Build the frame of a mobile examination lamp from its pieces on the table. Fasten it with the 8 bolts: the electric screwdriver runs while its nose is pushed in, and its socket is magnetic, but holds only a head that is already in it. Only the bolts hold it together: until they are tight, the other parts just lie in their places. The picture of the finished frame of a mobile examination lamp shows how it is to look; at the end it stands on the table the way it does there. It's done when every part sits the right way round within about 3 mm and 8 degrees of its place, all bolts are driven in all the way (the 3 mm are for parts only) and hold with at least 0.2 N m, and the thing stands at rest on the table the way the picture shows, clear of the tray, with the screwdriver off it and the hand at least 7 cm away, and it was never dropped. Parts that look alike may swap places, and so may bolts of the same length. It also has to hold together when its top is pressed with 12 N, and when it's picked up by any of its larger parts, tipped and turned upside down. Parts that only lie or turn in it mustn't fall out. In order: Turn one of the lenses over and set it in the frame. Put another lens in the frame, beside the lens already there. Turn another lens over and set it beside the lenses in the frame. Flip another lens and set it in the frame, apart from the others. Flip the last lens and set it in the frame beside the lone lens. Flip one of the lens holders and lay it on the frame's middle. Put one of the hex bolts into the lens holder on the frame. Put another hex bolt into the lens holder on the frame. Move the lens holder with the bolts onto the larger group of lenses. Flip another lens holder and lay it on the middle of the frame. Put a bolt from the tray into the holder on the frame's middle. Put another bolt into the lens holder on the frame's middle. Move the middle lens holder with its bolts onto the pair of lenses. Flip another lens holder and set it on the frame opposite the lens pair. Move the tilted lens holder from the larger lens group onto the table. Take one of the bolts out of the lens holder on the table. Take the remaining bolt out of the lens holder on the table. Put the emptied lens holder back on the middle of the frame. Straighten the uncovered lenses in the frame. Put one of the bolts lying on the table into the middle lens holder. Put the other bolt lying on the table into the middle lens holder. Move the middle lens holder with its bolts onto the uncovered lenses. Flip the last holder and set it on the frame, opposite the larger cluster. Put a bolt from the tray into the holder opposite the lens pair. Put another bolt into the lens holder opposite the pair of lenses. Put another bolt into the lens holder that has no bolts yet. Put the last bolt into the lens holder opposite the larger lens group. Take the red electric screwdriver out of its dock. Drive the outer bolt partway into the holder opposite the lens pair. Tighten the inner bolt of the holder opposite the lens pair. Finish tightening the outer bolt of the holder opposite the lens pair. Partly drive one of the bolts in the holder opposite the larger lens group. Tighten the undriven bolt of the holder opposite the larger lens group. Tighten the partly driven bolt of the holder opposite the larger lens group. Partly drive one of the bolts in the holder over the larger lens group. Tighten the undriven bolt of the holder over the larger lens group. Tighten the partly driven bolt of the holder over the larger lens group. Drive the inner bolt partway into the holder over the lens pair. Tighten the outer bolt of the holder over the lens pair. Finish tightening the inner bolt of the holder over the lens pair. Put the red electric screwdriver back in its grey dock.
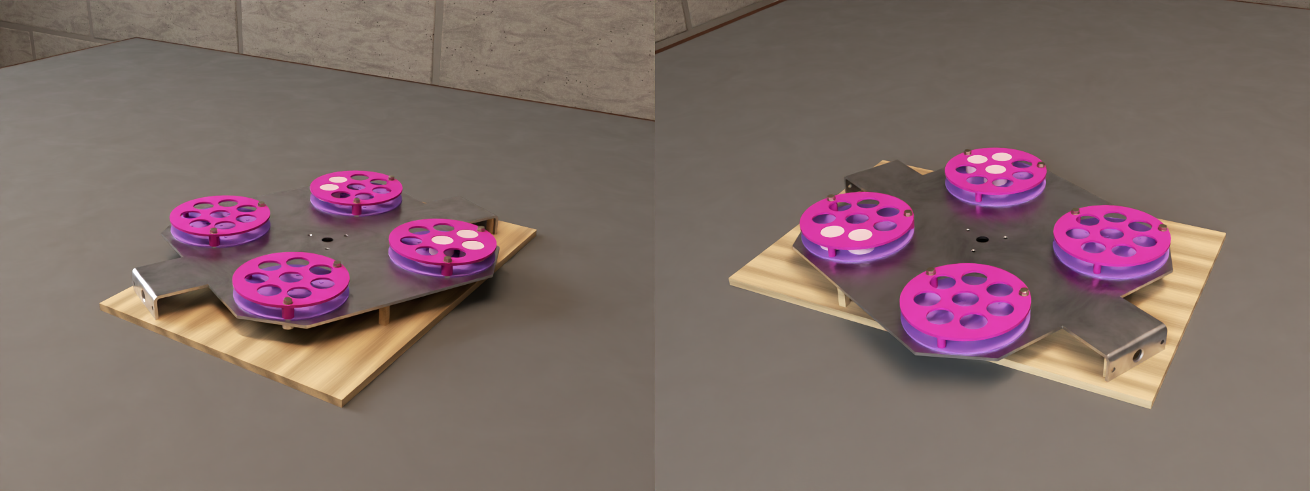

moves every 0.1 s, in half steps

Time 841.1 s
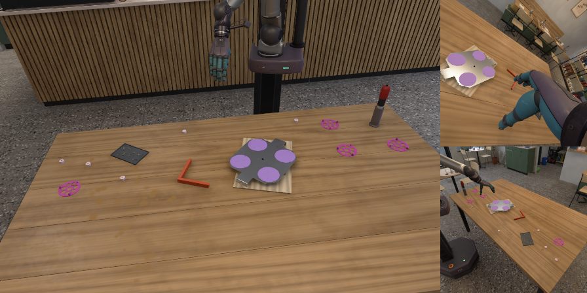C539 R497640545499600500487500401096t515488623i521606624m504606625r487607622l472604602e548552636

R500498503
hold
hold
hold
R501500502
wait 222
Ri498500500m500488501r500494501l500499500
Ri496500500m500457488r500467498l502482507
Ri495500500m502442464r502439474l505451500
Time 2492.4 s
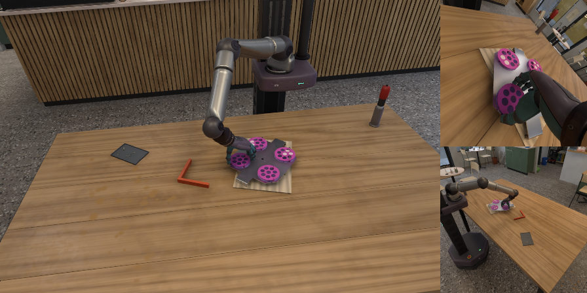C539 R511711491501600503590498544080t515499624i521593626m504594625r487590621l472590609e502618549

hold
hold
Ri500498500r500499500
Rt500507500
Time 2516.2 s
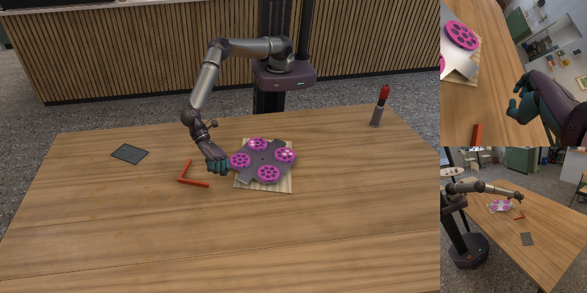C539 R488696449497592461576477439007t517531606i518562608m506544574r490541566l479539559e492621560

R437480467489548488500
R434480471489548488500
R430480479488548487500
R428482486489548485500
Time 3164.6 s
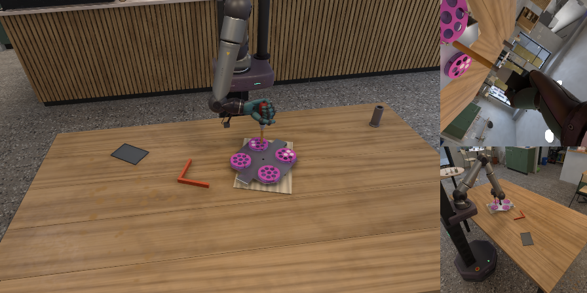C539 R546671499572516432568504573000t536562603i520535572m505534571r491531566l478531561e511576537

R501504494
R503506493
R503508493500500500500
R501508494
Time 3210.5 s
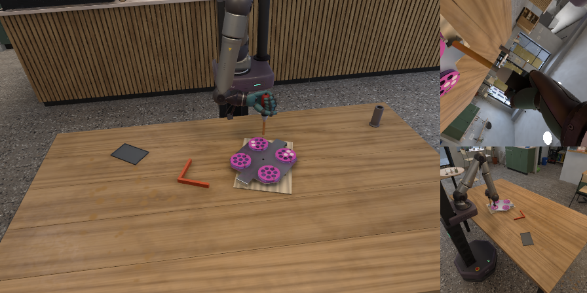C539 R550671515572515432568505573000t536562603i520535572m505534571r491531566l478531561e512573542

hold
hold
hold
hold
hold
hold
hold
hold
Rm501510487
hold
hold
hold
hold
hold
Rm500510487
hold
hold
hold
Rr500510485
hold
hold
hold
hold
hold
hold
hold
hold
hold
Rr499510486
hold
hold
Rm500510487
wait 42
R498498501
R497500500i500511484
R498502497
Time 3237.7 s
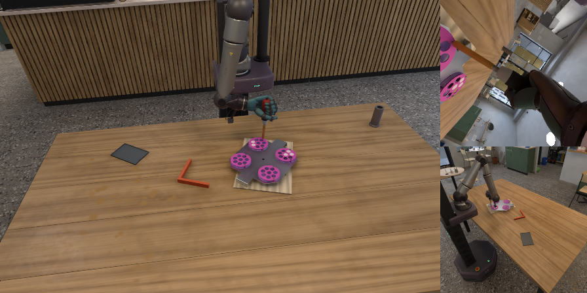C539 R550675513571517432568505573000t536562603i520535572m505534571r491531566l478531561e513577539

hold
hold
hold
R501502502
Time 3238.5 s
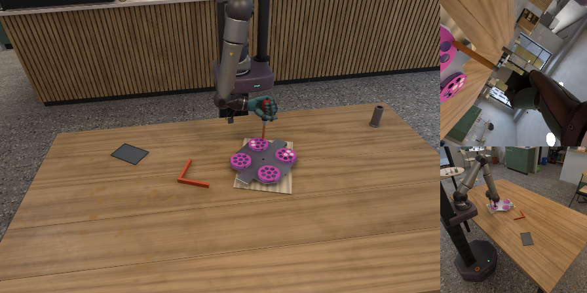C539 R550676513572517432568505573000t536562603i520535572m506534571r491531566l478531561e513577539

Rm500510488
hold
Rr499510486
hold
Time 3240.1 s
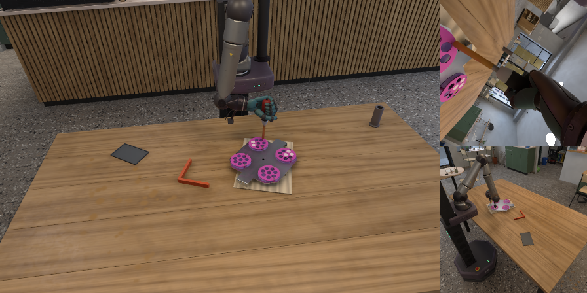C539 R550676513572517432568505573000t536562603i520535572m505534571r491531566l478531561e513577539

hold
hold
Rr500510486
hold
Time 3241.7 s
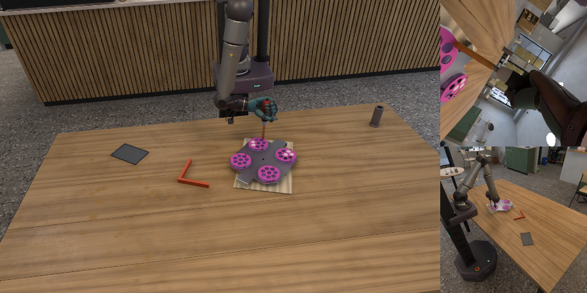C539 R551676513572517432568505573000t536562603i520535572m505534571r491531566l478531561e513578538

hold
hold
Rm500510488
hold
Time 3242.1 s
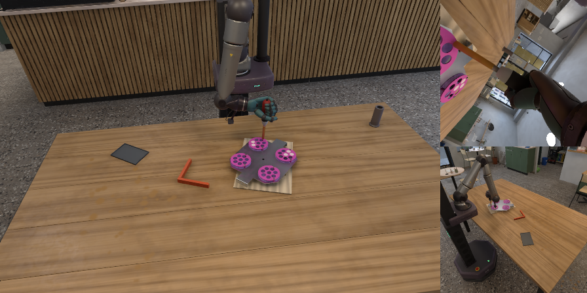C539 R551676513572518432568505573000t536562603i520535572m505534571r491531566l478531561e513577538

hold
Rl502510489
hold
hold
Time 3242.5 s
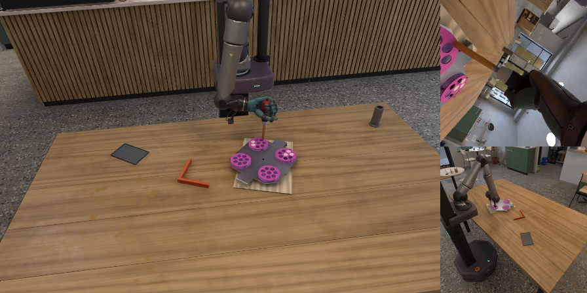C539 R551676513572518432568505573000t536562603i520535572m505534571r491531566l478531561e513577538

hold
hold
hold
hold
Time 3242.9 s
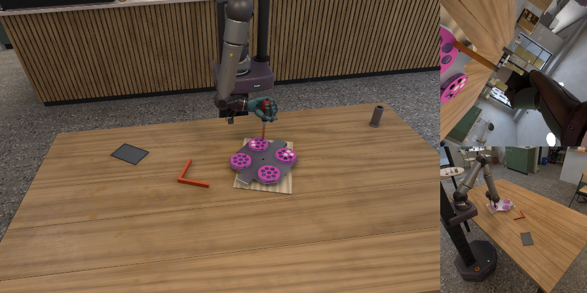C539 R551676513572518432568505573000t536562603i520535572m505534571r491531566l478531561e513577538

hold
Ri501512485
Rr500510486
hold
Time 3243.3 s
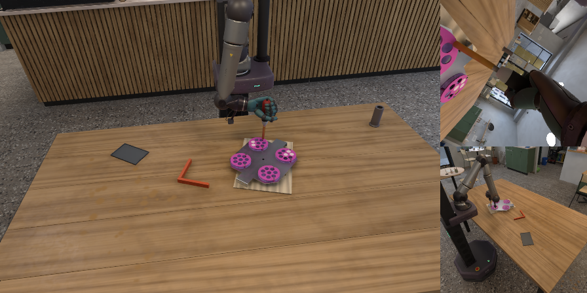C539 R551676513572518432568505573000t536562603i520535572m505534571r491531566l478531561e513577538

hold
hold
R498500501
hold
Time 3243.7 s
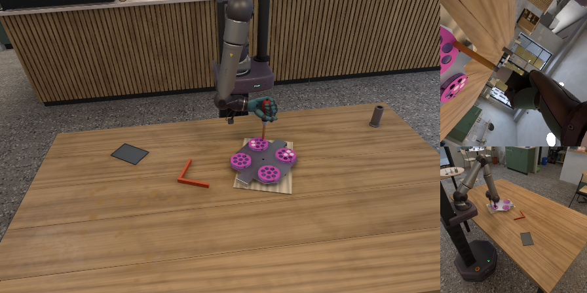C539 R551676513572518432568505573000t536562603i520535572m505534571r491531566l478531561e513577538

R497496502
R498494504
R496490505
R496484505
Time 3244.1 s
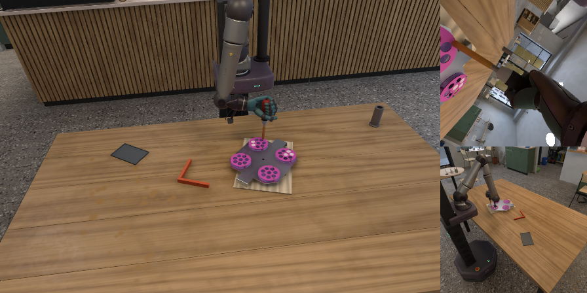C539 R550676513572517432568505573000t536562603i520535572m505534571r491531566l478531561e513577539

R498478504
R498470504
R497472500m501510487
R497474492
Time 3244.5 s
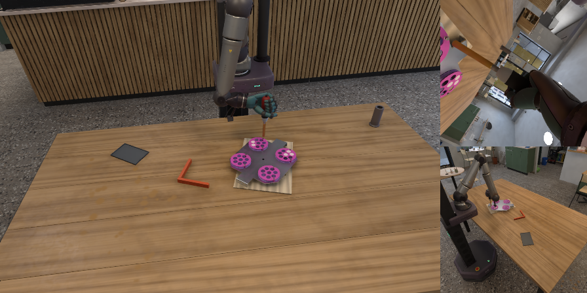C539 R550672513572515432568505573000t536562603i520535572m506534571r491531566l478531561e512575541

R494478477
R491486460499500498500i501511484
R489496444
R486502433500500497500m500510487r499510485
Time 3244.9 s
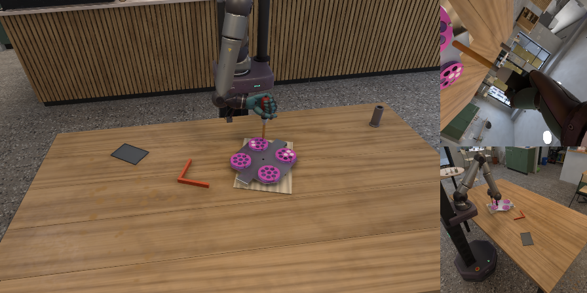C539 R549670506572514432568505573000t536562603i520535572m506534571r491531566l478531561e512574542

R487506438500500497500
R489504451
R492504469
hold
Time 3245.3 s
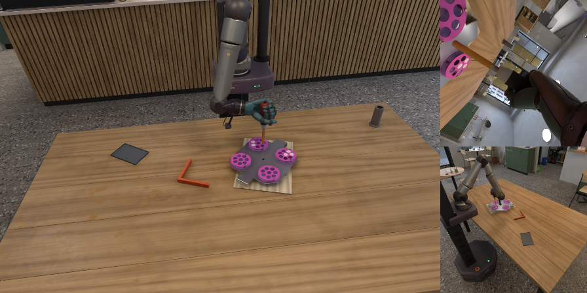C539 R547671499572513432568504573000t536562603i520535572m506534571r491531566l478531561e511577538

hold
hold
R498498501
hold
Ri500511484
hold
Rm500510487
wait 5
Ri501511484
hold
Rl501509488
Rr499510486
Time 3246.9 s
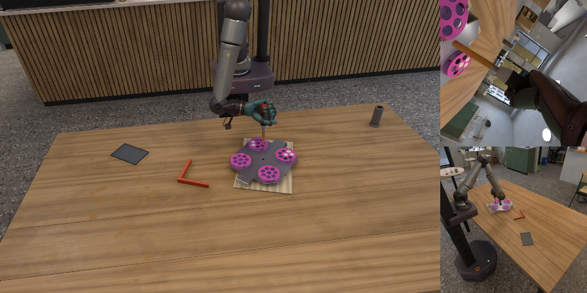C539 R547671498572513432568504573000t536562603i520535572m506534571r491531566l478531561e511578538

hold
hold
Rl502510489
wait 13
Rr500510486
hold
hold
Rl502510490
hold
hold
hold
hold
Rr499510486
Rl502510489
hold
hold
hold
hold
hold
hold
hold
hold
hold
hold
hold
hold
R499500498
R499504496
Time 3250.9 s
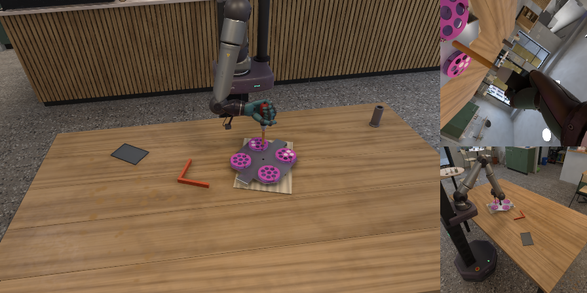C539 R547671498572513432568504573000t536562603i520535572m506534571r491531566l478531561e511578538

R500508493501500502500
R499510491
R498508494502502503500
R499506498
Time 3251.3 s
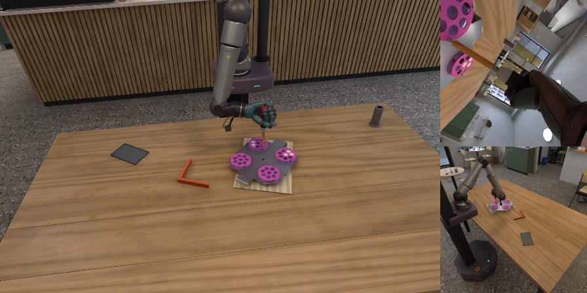C539 R547673497572514432568504573000t536562603i520535572m506534571r491531566l478531561e511579537

R498504501
hold
hold
Ri500511484
Rm499510488
hold
hold
hold
Rm500510487
hold
hold
Rm501510487
Ri501511484
hold
hold
Rr500510486
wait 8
Rr499510486
Rm500510487
hold
hold
hold
hold
hold
hold
hold
R498500501
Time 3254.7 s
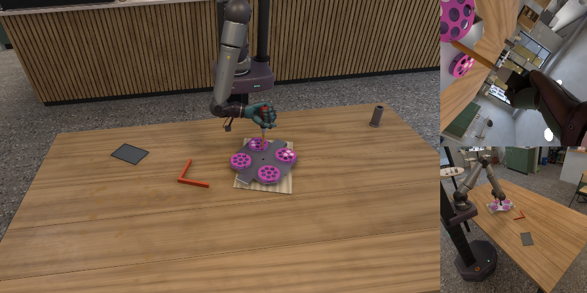C539 R547673496571515432569504573000t536562603i520535572m505534571r491531566l478531561e511579537

R498502501
R498504501
R498504501l501510489
R498504501
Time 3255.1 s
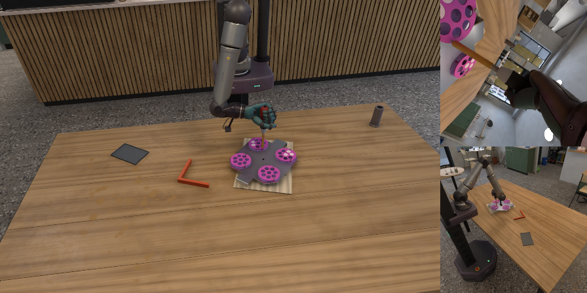C539 R547674496571515432569504573000t536562603i520535572m505534571r491531566l478531561e511580536

hold
R500502500
hold
R501504502
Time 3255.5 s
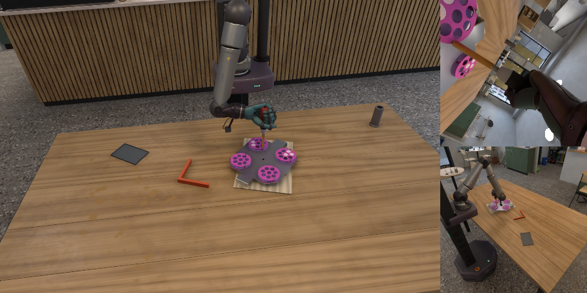C539 R547675496571515432569504573000t536562603i520535572m505534571r491531566l478531561e511580536

R501506502
hold
R500504500
hold
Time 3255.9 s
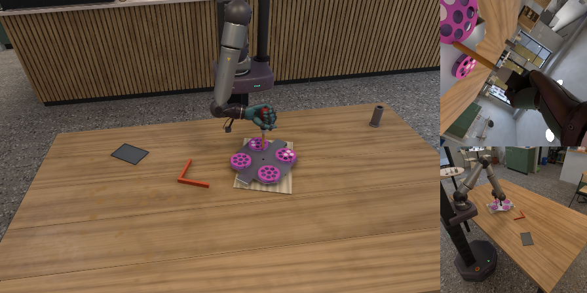C539 R547675496571516432569504573000t536562603i520535572m505534571r491531566l478531561e511580536

hold
hold
hold
R500502503
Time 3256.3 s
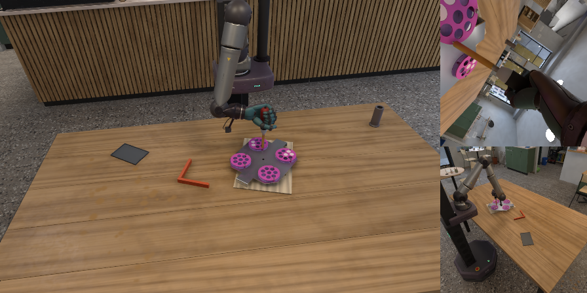C539 R547675496571516432569504573000t536562603i520535572m505534571r491531566l478531561e511581536

hold
hold
Rl502510488
hold
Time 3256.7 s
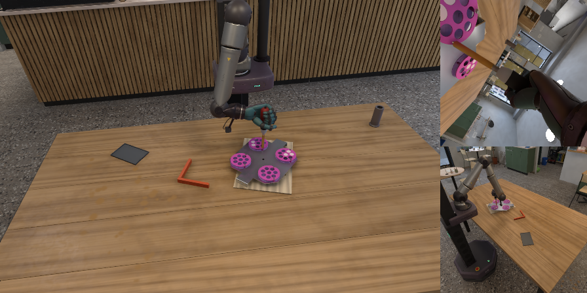C539 R547675496571516432569504573000t536562603i520535572m505534571r491531566l478531561e511580536

hold
hold
hold
hold
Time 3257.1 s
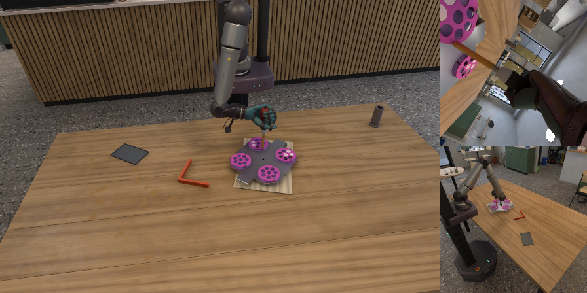C539 R547675496571516432569504573000t536562603i520535572m505534571r491531565l478530561e511580536

Rr500510487l502510489
hold
R501502502
R501504502
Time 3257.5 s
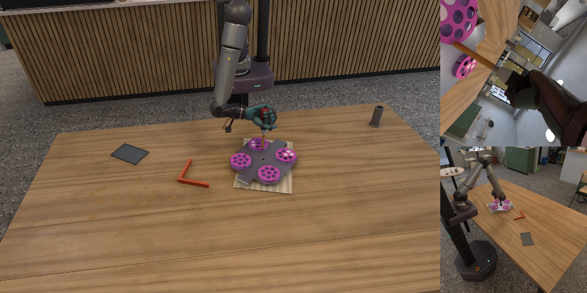C539 R547675496571516432569504573000t536562603i520535572m505534571r491531566l478531561e511580536

hold
hold
hold
hold
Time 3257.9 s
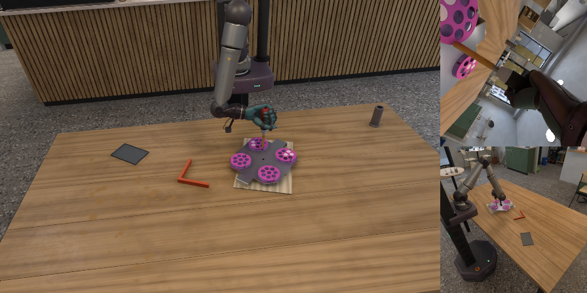C539 R548675496571516432569504573000t536562603i520535572m505534571r491531566l478531561e511581535

hold
R498504501r499510486
hold
R500504503
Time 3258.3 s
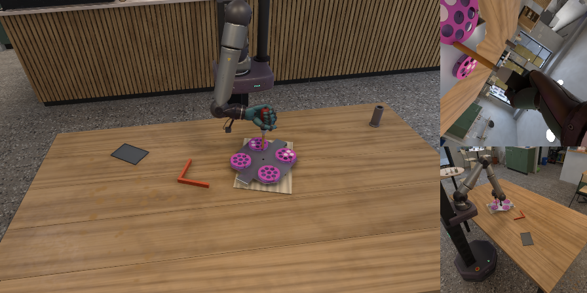C539 R547676496571516432569504573000t536562603i520535572m505534571r491531566l478531561e511581535

hold
hold
hold
hold
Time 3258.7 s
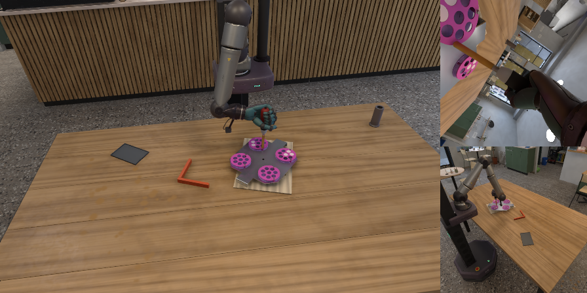C539 R548676496571516432569504573000t536562603i520535572m505534571r491531566l478531561e511581535

hold
R498504501
hold
hold
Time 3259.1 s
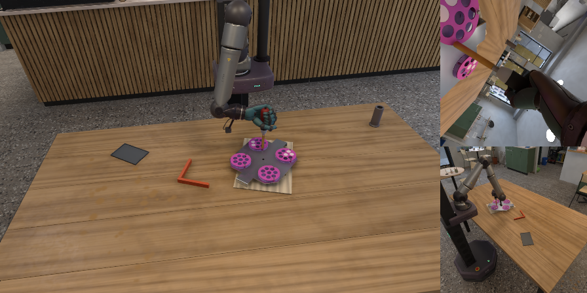C539 R547676496571516432569504573000t536562603i520535572m505534571r491531566l478531561e511581535

hold
hold
R501504502
hold
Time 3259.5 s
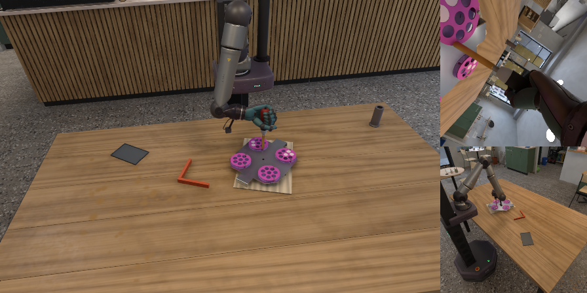C539 R548676496571516432569504573000t536562603i520535572m505534571r491531566l478531561e511581535

hold
hold
hold
hold
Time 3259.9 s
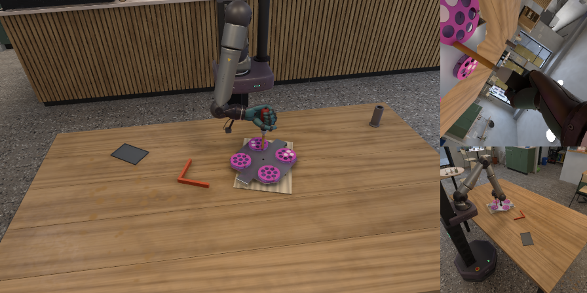C539 R548676496571516432569504573000t536562603i520535572m505534571r491531566l478531561e511581535

hold
hold
R500504503
hold
